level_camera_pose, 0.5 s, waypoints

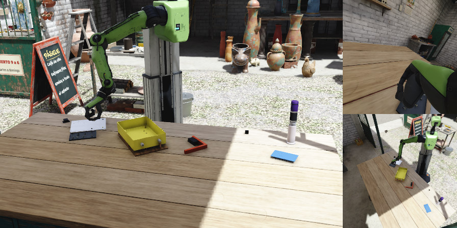R -442 721 1758, 4 94 -33, -88 -13 -46, 0, tips 18 41 105, 19 54 107, 6 45 62, -10 44 56. Base. Camera 1590, -1 37 93, 100 3 0
R390680689504594467412487454000t500500500i500500500m500500500r500500500 B500500500

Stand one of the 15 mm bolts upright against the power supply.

R402675689486593465403480488000t501506497i501496497m500499501r500499500 B500500499
